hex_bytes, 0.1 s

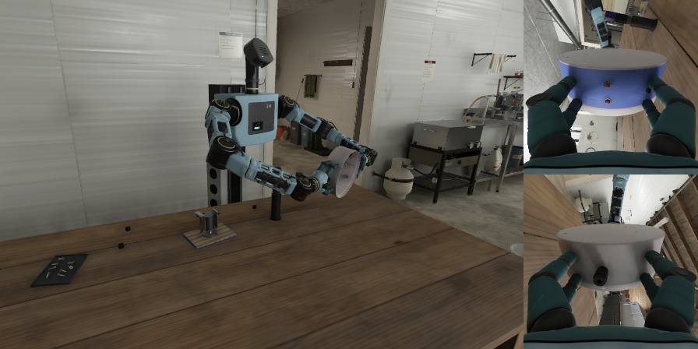R 287 384 1202, 63 2 77, 13 -99 -8, 92, tips 18 -54 131, 19 54 131, -19 52 131, -19 -52 131. L 417 383 1359, -63 1 -78, -11 99 11, 94, tips 19 57 130, 19 -54 131, -19 -51 132, -19 56 131. Base. Camera 1320, 1 30 95, 100 -2 0

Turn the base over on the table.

8007EA7F27F88018E14F380080080080080080080080080080080080080281980E7FB8047134A08007F48018008178018008217FC8007E77FF800800800
